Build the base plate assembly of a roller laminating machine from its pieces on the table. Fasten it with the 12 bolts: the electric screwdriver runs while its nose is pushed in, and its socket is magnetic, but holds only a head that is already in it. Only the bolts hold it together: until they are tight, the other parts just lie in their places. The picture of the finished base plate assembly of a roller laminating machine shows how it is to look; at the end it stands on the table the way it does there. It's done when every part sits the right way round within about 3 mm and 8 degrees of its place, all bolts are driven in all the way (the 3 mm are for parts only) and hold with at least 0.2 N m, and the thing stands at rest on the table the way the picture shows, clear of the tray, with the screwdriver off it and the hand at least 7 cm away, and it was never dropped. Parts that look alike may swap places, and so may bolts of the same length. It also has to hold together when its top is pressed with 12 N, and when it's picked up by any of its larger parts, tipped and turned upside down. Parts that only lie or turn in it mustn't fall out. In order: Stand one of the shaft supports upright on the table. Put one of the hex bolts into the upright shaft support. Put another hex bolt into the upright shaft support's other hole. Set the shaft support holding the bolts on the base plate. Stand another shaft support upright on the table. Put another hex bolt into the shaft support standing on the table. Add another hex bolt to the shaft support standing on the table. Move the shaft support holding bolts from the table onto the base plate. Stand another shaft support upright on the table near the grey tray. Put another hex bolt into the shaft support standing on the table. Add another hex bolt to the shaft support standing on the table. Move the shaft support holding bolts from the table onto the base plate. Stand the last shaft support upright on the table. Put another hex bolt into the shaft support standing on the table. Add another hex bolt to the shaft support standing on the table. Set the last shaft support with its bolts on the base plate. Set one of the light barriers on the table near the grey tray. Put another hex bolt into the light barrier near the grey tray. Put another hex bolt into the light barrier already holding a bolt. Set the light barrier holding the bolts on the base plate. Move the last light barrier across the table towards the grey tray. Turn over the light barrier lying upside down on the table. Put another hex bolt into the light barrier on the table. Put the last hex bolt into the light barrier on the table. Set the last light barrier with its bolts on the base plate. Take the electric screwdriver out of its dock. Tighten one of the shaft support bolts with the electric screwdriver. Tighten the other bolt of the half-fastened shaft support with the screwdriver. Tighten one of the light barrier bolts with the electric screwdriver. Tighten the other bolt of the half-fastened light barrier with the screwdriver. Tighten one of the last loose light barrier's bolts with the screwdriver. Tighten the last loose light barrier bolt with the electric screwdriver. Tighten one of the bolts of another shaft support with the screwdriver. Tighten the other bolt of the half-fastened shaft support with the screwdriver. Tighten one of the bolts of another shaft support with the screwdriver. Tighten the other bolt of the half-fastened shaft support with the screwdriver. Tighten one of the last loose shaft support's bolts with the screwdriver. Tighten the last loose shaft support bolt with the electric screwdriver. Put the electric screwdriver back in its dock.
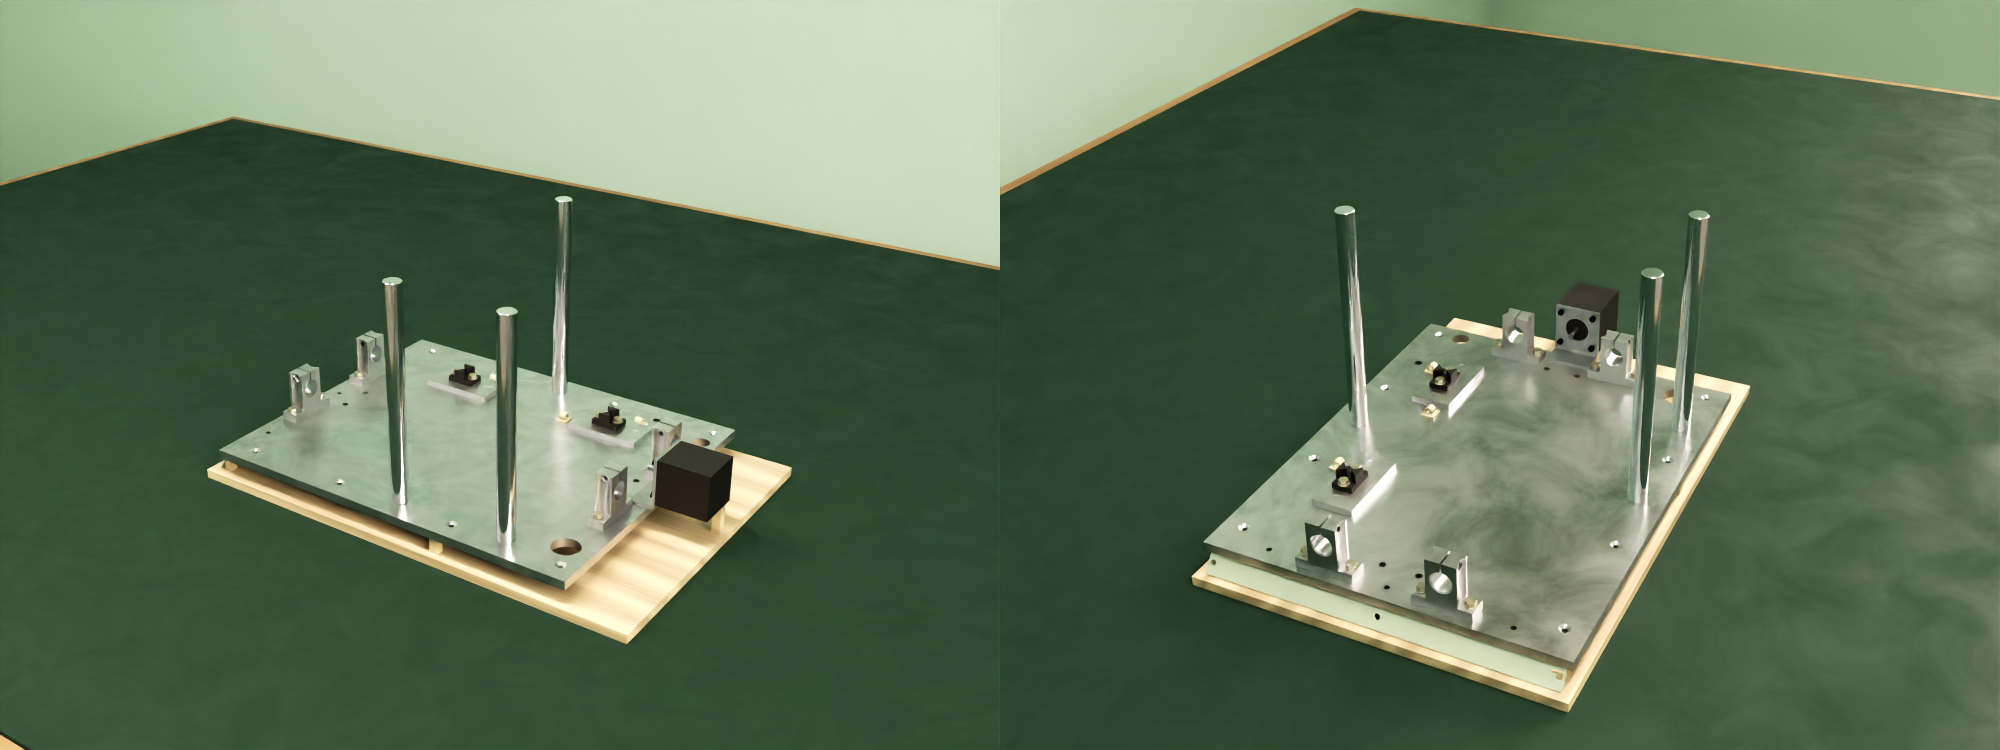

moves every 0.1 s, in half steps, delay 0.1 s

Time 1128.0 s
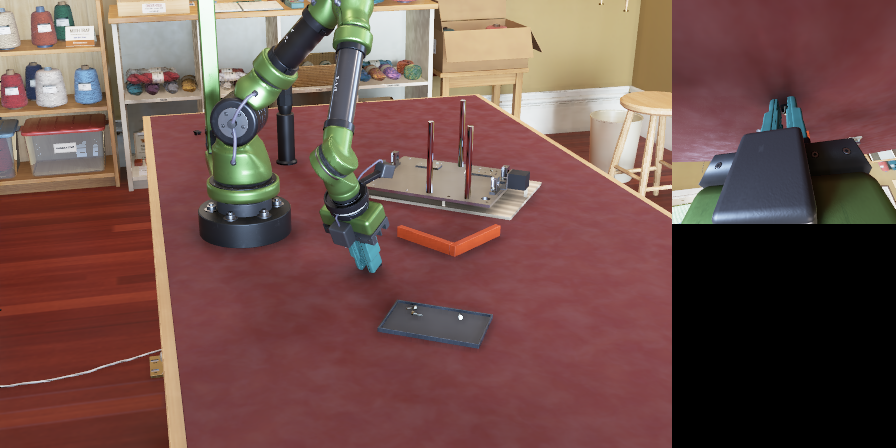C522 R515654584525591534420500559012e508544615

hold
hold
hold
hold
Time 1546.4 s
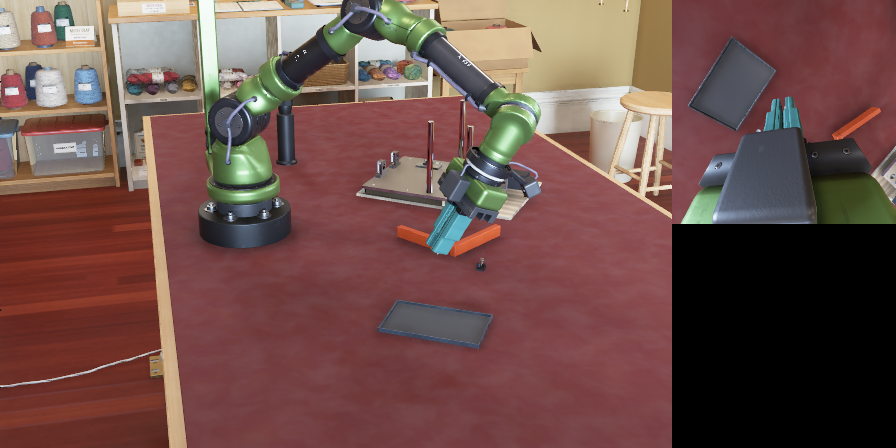C522 R541635559462592509453473584006e511550605

R541508541525464453500
R541516541524464452500
R540526543525466453500
R538534542525466453500
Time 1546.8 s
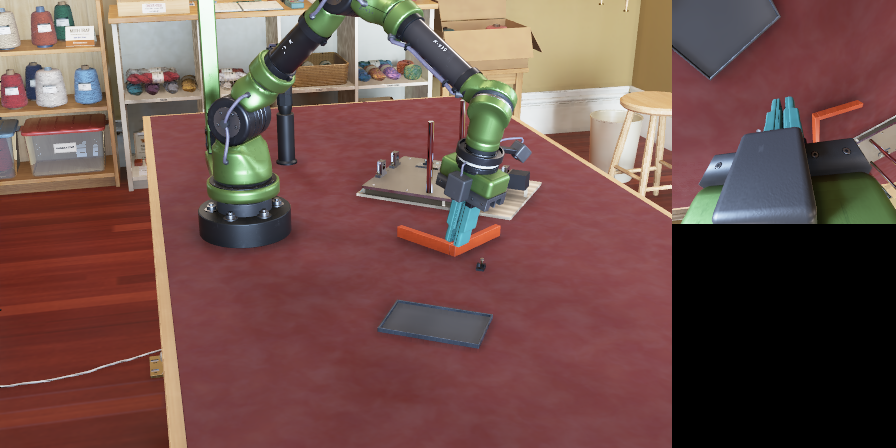C522 R549637568491598520425480563006e504545603

R533540535521470458500
R529544531519474464500
R521542525514480473500
R513536516510488482500
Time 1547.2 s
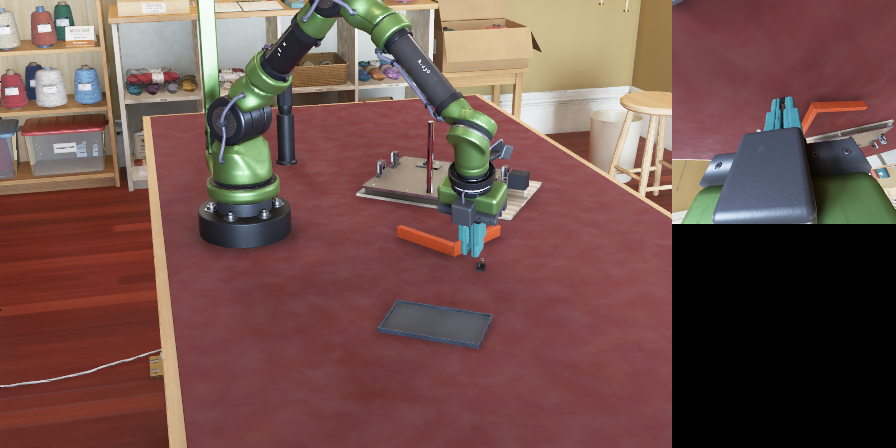C522 R557647576514592537410497542006e503547597

R506524508505494491500
R503514503
R500506500
hold
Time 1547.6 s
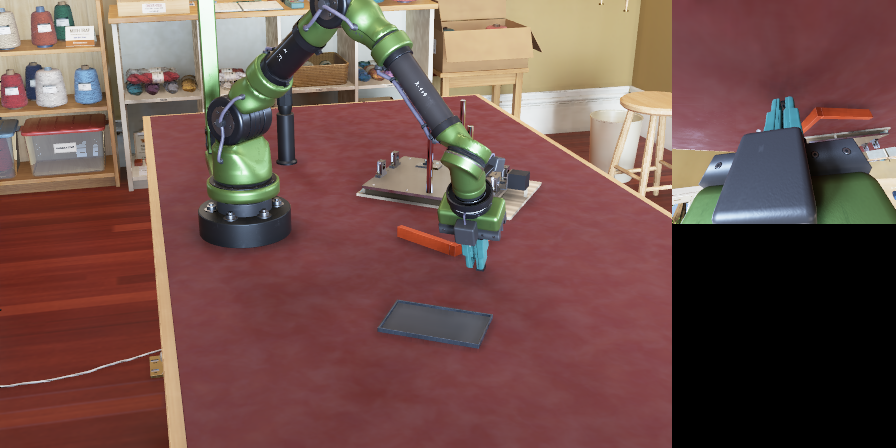C522 R558651577517590539408500540006e504549595

hold
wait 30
R502500501
R503502503500498500500
R506504505
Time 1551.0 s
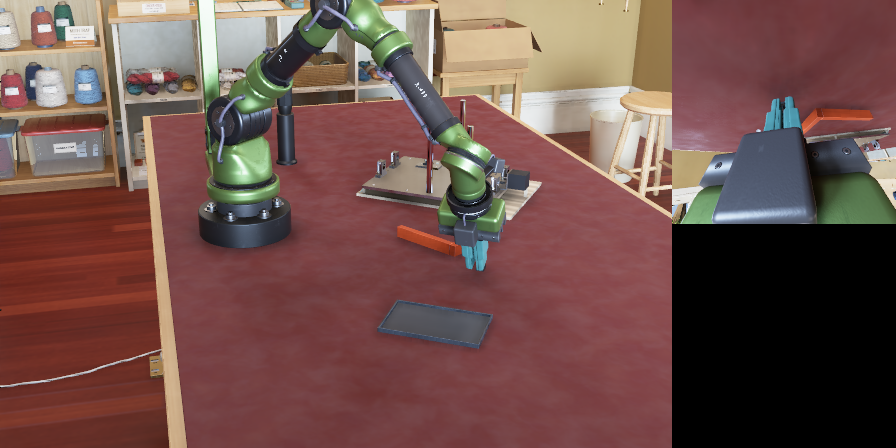C522 R558651577517590539408500540006e504549595

R506506508500496500500
R507508511500496500500
R507508511500496500500
R506508508498496499500
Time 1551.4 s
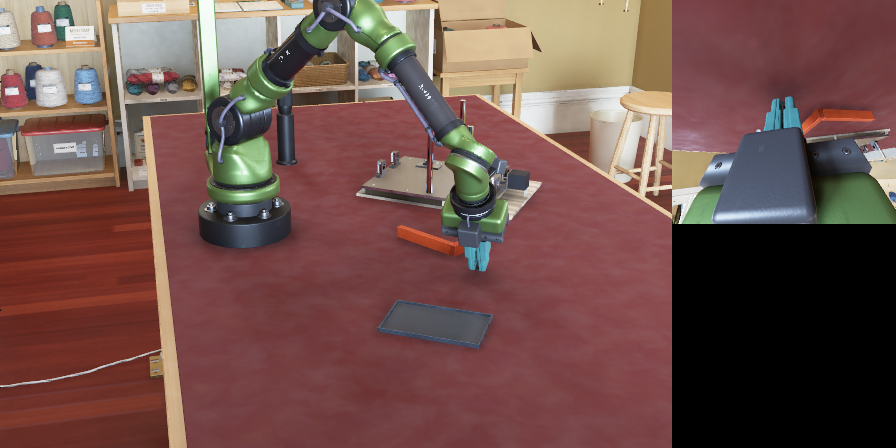C522 R559652579516590540407500537006e505550595

R505506504
R503508503
R502508501
R500508500
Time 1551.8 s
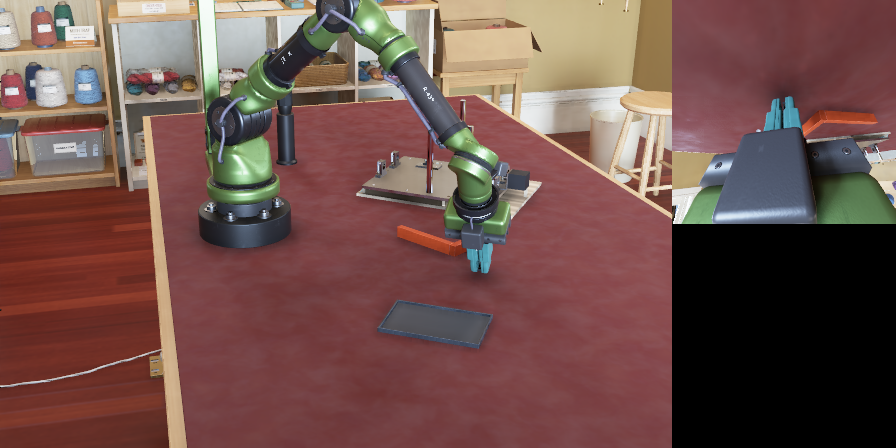C522 R560654580516591540407500536006e506551595

hold
R498504499
hold
hold
hold
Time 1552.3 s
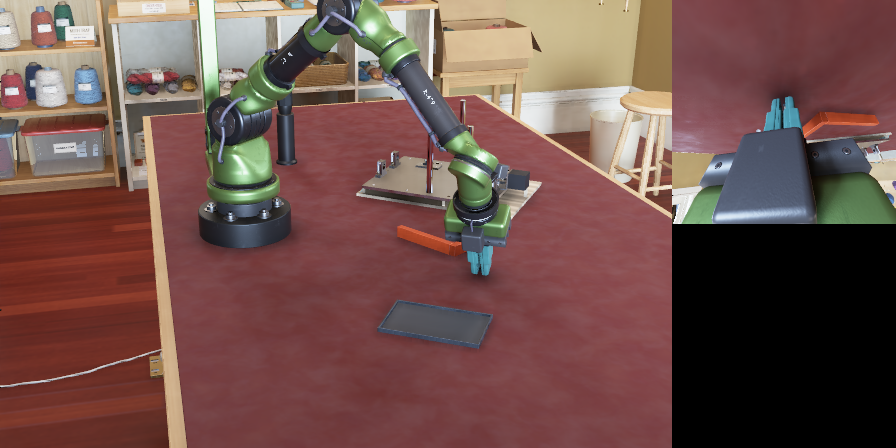C522 R560654580516590540407500536006e506551595

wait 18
R500500500
R500498500
R500496500
R497496500
hold
R497498500
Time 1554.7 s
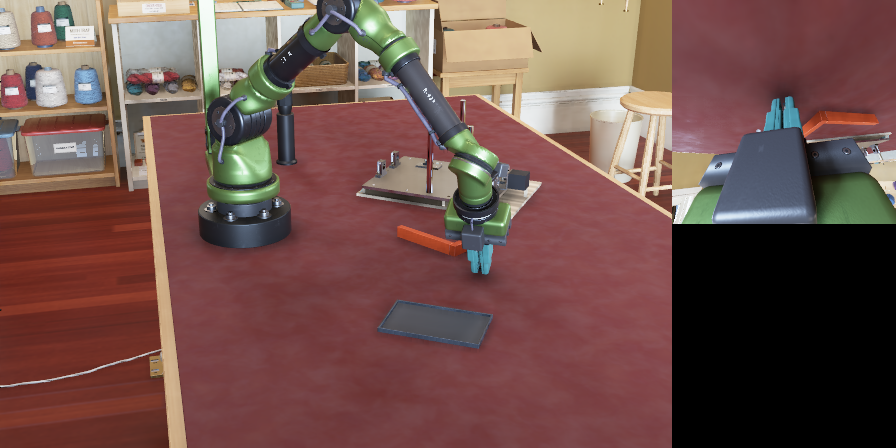C522 R560654580516591539407500536006e506551595

R497498500
R497500500
hold
R497502500
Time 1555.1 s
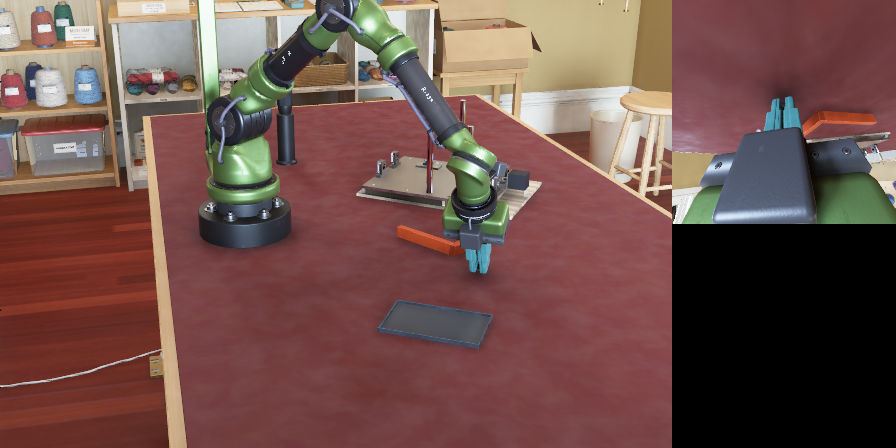C522 R559654580516591539407500536006e506550595

R499504502
R500504500
R498504499
R500502497
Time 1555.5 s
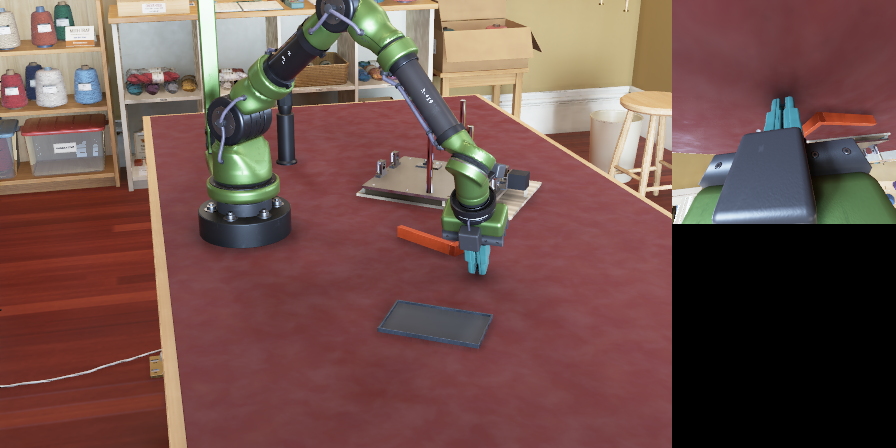C522 R559654580516590540407500536006e506551595

R501502498
R502500501
R502500504
R500500503
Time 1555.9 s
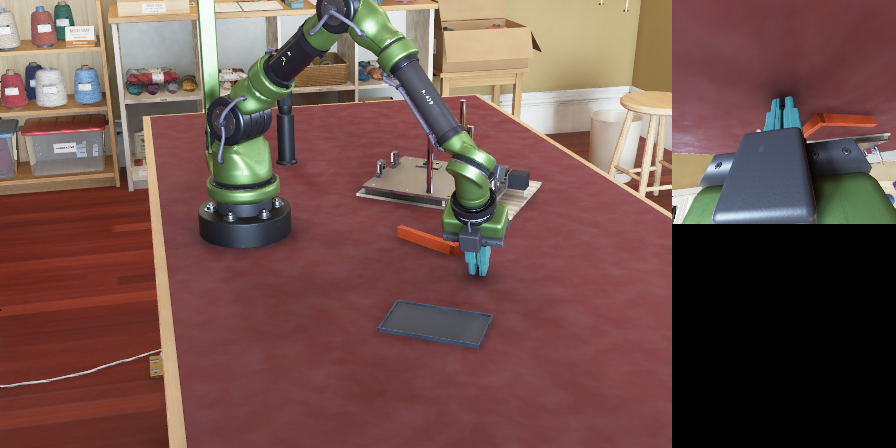C522 R559654580516591539407500536006e506551595

R499500502
R497500500
hold
R497500497
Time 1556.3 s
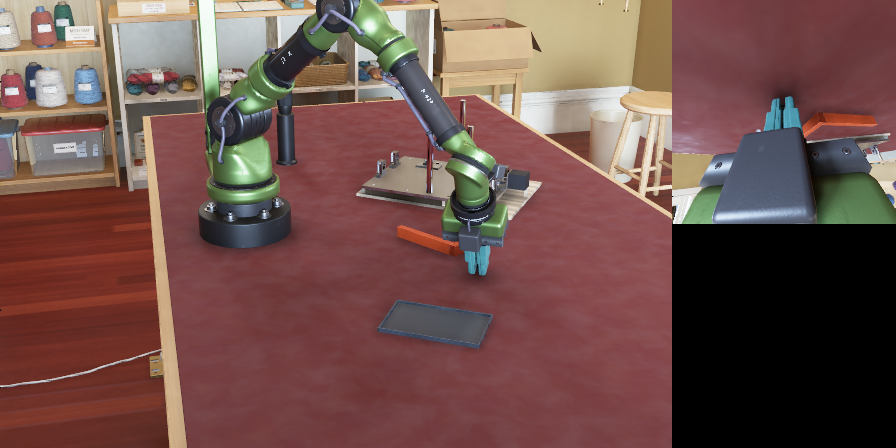C522 R559654580516591540407500536006e506551595

hold
R500502497
hold
R501502498
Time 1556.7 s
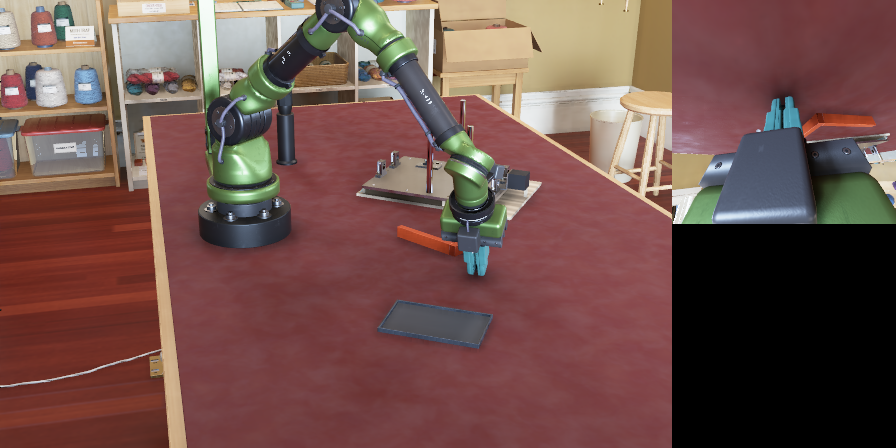C522 R559655580516591540407500536006e506551595

R502502501
hold
hold
hold
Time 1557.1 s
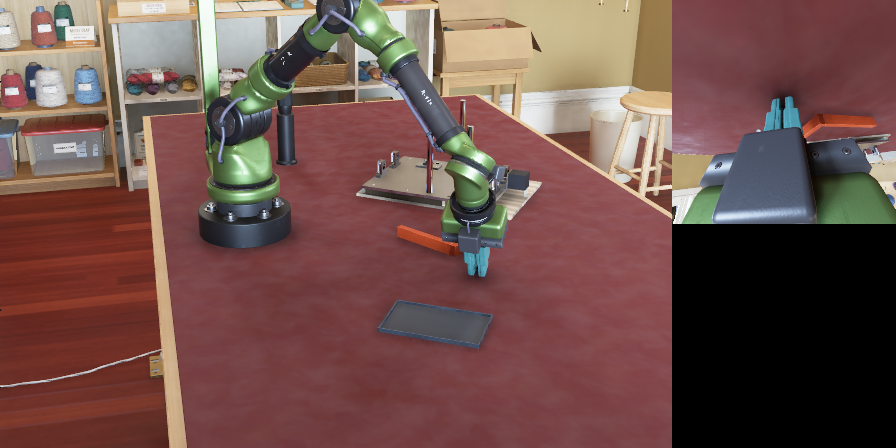C522 R559655580516591539407500536006e506551595

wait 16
R500502500502500501514
R500502500502500501506
R500502500500500500500
hold
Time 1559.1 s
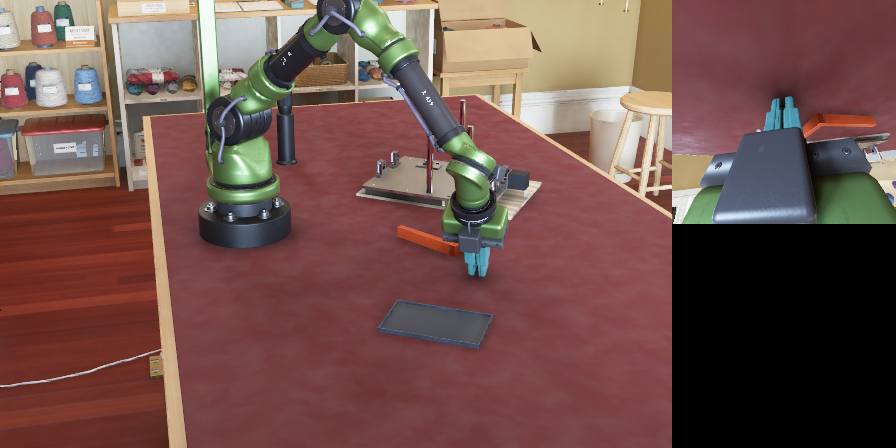C522 R559655580515590540407499536013e506551595

hold
R502502501
hold
hold
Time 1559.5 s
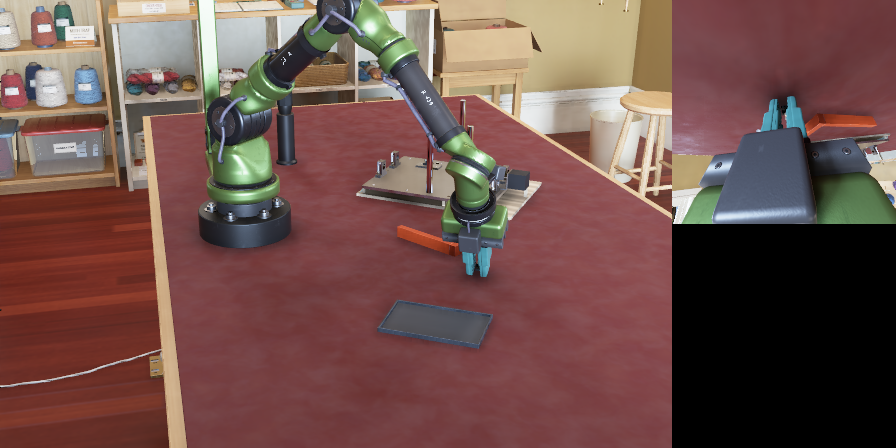C522 R559655580515591540407500536012e506551595

hold
hold
hold
hold
